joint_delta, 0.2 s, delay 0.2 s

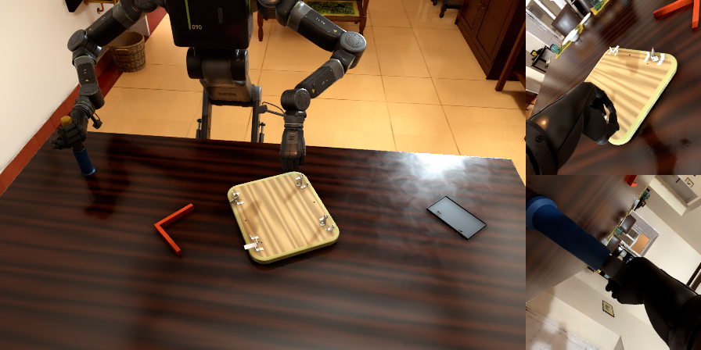R joints 14 58 -32 104 -31 -31 1, 556 -410 157, 77 -64 -10, 63 77 -10, 0, tips 14 58 117, 22 48 123, 5 40 118, -10 39 73, -22 37 70. L joints 51 61 -66 101 42 -54 48, 511 318 74, 0 0 -100, -100 0 0, 0, tips 17 -41 107, 19 -51 108, 7 -44 69, -10 -41 61, -22 -40 55. Torso joints 307. Base. Camera 1467 351 943, -73 -8 -68, -11 99 -1

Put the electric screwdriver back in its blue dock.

R501500499500503499499585t500432507i500550503m499558508r497559550l495543540 Lt501497499i501503498m500500500r500500500l500500500 B500500500
